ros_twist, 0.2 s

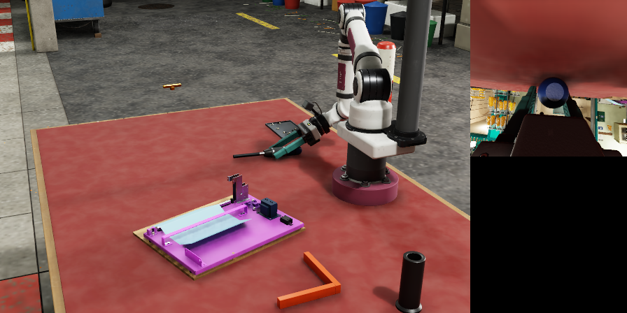R 120 -307 776, 87 -11 -47, 13 99 -1, 42. Camera 795 1218 1456, -31 -87 -38, -94 34 -2

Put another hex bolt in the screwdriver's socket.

twist: {linear: {x: 0.004, y: -0.007, z: 0.059}, angular: {x: 0.00, y: 0.00, z: 0.00}}
gripper: {position: 0.042}
